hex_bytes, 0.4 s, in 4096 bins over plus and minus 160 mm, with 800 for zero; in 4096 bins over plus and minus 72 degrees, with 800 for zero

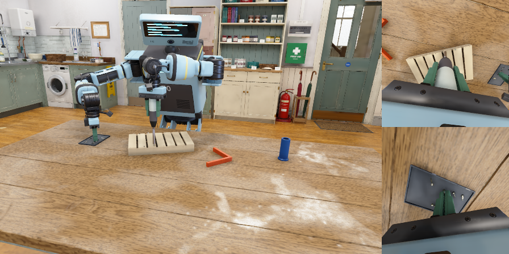R -492 476 1247, 0 100 0, 39 0 -92, 2. L -163 293 1095, 0 100 1, -97 -1 23, 35. Base. Camera 491, 1 31 95, 100 -2 0

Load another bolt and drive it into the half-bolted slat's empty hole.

800800800800800800FEE7E4807801800800800C4F800800800
